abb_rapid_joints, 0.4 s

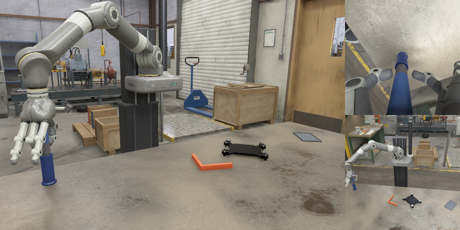R joints 58 59 1 66 -20 67 -44, 430 -584 128, -2 1 -100, 86 -51 -3, 44, tips 0 -35 158, 30 125 157, 0 33 160, -30 125 157. Torso joints 804. Base. Camera 1335 -644 426, -83 52 -22, 53 85 0
MoveAbsJ [58.0,58.9,1.1,65.7,-19.9,66.6,-44.2], vmax, fine, tool0;
g_MoveTo 43.9;
Set_thumb [0.0,-34.7,157.7];
Set_index [30.3,124.9,156.6];
Set_middle [0.0,32.5,160.2];
Set_ring [-30.3,124.6,157.1];
Set_torso [803.7];
Set_base [0.0,0.0,0.0];

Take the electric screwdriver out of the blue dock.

MoveAbsJ [58.0,59.2,1.1,65.8,-19.7,65.8,-43.9], vmax, fine, tool0;
g_MoveTo 43.8;
Set_thumb [0.0,-34.7,157.8];
Set_index [30.3,124.9,157.2];
Set_middle [0.0,32.6,160.1];
Set_ring [-30.3,124.9,156.9];
Set_base [0.2,0.0,0.0];
